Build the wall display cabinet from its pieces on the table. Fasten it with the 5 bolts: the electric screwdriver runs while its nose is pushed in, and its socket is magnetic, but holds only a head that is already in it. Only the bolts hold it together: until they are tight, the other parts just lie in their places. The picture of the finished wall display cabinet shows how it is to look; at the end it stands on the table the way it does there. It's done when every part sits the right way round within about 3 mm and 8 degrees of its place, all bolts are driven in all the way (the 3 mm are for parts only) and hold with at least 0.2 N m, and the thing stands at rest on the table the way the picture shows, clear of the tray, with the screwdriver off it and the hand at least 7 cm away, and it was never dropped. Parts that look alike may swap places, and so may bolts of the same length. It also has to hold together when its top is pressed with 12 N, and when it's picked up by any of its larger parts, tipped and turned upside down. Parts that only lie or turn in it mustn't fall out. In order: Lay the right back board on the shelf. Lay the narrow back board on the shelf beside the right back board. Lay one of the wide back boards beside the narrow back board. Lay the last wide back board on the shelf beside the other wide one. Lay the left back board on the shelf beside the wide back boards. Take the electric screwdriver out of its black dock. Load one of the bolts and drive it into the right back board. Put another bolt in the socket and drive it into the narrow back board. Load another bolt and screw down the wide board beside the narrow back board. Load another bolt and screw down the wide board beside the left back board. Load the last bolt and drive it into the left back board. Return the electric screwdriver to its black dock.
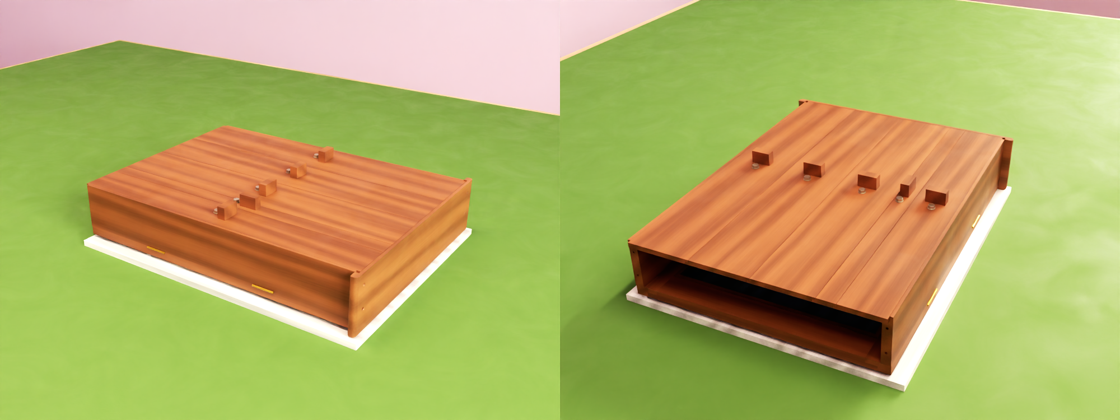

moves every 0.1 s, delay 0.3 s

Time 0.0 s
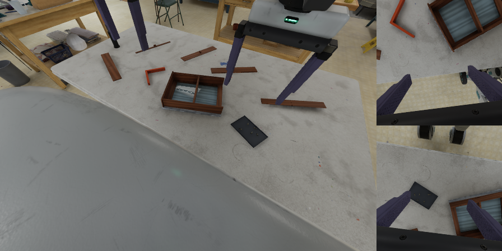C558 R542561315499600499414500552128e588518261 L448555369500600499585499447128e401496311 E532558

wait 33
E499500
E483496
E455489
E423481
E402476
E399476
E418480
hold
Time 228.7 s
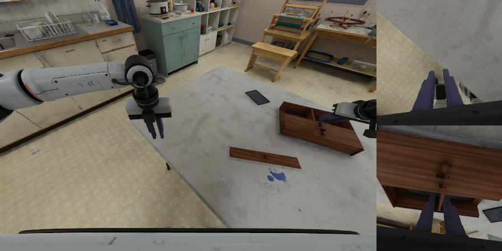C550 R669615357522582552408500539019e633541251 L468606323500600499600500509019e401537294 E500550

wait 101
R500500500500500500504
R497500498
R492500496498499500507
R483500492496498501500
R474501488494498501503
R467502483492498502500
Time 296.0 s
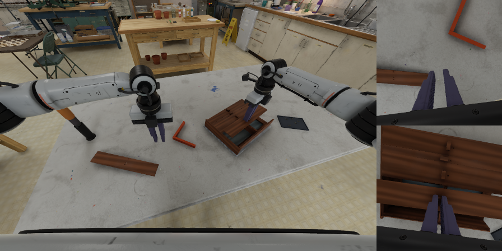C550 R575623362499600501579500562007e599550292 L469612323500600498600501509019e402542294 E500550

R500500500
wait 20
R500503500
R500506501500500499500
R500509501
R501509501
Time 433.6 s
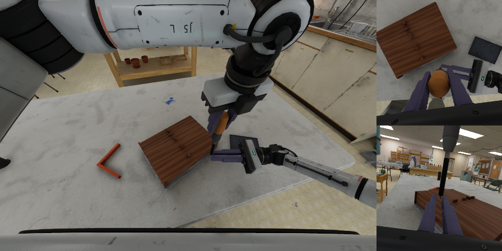C550 R523618308400500500500499600013e620577253 L521576310496599515594499534037e450512299 E500550

R516476511521498484500 L492494508
R515474514524496481504 L488494511
R516476518525494479500 L482495515
R518481522525493479503 L477497520
R521487525525491479500 L475498523
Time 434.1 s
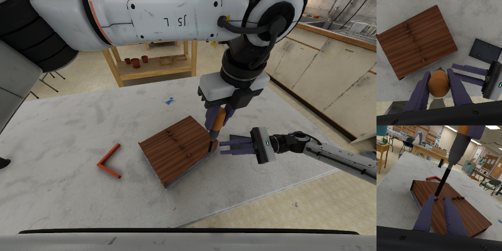C550 R531609313402522501495470595027e628565251 L518574313496599515594499534037e448512299 E500550

R524494526524489479503e499484514 L475499524
R528500528523487478500 L474499526
R530504530522486478500 L471499528
R528510530520484478500 L470498528
R525516528519483477500 L470498527
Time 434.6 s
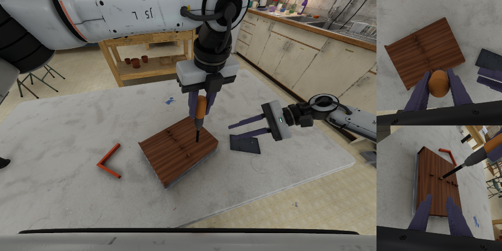C550 R543601326418557504461438568033e630552254 L505573324496599515594499534037e437513300 E500550

R522523523518482477500 L471501525
R519528518516481477500 L473505523
R516534514514480476500 L475509521
R514539511513479476504 L475512522
R514540511511478476500 L477514521
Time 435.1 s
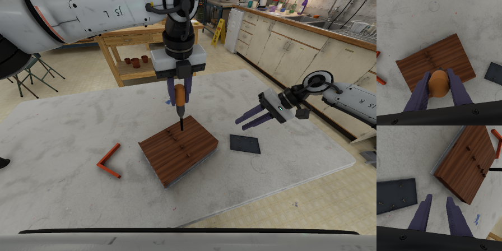C550 R557609341446584508420446526033e626550265 L489574339496599515594499534037e426515299 E500550

R513538511509479477500 L480514518
R511532509507482480500 L484512514
R509525507505485484500 L488510510
R507517504503489489500 L492506507
R504510502502494493500 L495503504
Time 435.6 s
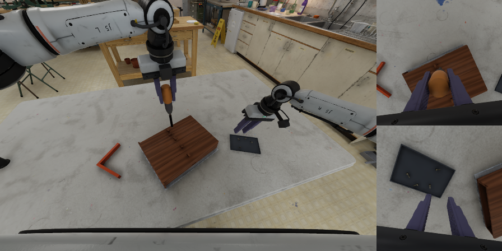C550 R564629347482597513403484481037e618553274 L477581350496599515594499534037e419520299 E500550

R502505500501498496500 L498501502
R500501500500499499503
hold
hold
hold
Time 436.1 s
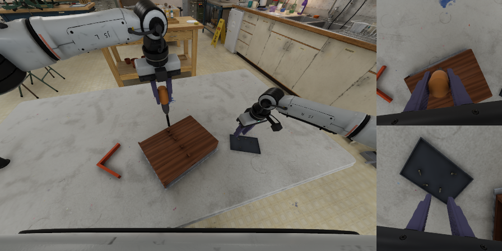C550 R567636349495599515406500467037e614555278 L474584353496599515594499534037e417522299 E500550

R500500500500500500494
hold
hold
hold
hold
hold
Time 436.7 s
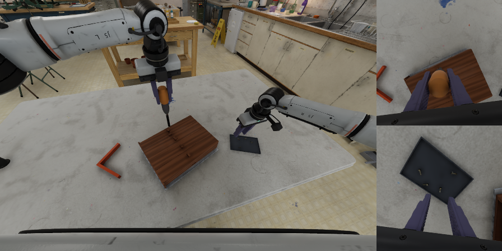C550 R567636349495599515406500467033e614555278 L474584353496599515594499534037e417522299 E500550

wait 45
R500500499500500500483 L500499499
R500503499 L501502497
R500506500500500500476 L501505495
R499510501 L501506496
R499513501 L501505499499500500500
R500513500 L500505500
R500510500 L500504500e500498500
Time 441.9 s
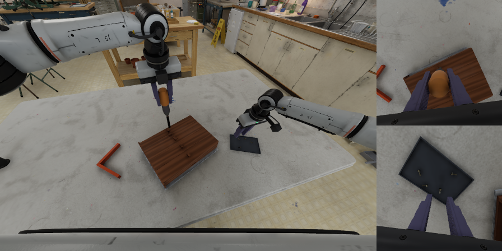C550 R567637349495599515406500467022e614556278 L474586351496599515594499534037e416523299 E500550

R500507500 L499501501
R500505500 L498499502
R500504500 L499499499
R500502500 L501500496
R500502500 L503500499
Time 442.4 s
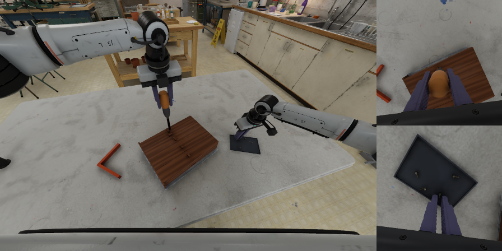C550 R567644350495599515406500467009e612558279 L474589352496599514594499534037e416524299 E500550

R500502500500500500491 L503500503
L500500503
L497500501
L499499498
L501498497
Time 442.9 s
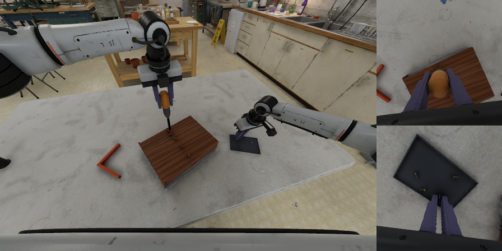C550 R567644350495599515406500467009e612559279 L474589352495599514594499534037e417524299 E500550

L502499500
L502499503
L499499502
L497499499
L499499497
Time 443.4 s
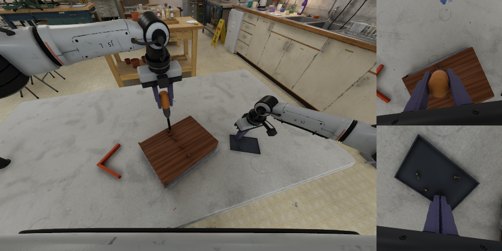C550 R567644350495599515406501467002e612559279 L474589351496599515594499534037e416524299 E500550

L502500497
L502500499
L500501501
hold
hold
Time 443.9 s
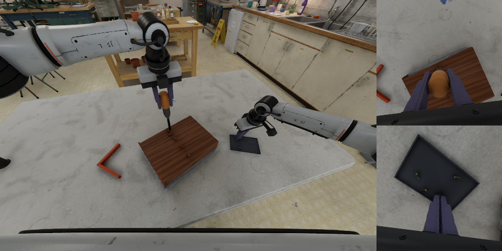C550 R567644350495599515406501467002e612559279 L474589351496599515594499534037e416524299 E500550

hold
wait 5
L500501500
L500503500
L500504500
L500503500
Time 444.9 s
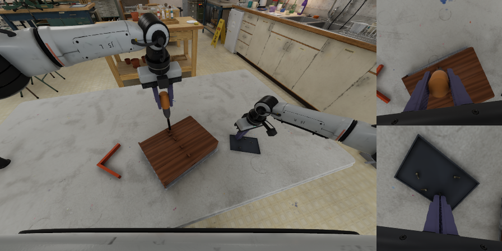C550 R567644350495599515406501467002e612559279 L474589351496599515594499534037e416524299 E500550

L500505500
R498502499
hold
L500504500
hold
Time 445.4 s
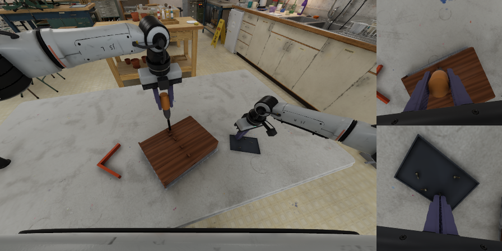C550 R567644350495599516406501467002e612559279 L474591352496599515594499534037e416525299 E500550

hold
hold
L499505500e499507501
hold
L499505500
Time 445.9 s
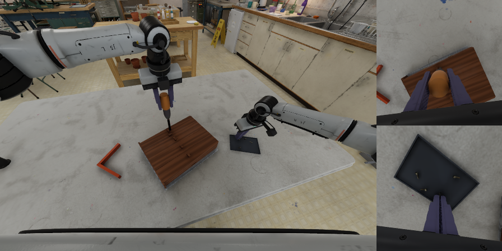C550 R567644350495599516406501467002e612559279 L474591352496599515594499534037e417525300 E500550

L500506500
hold
L500506500
hold
R498500499 L499506500
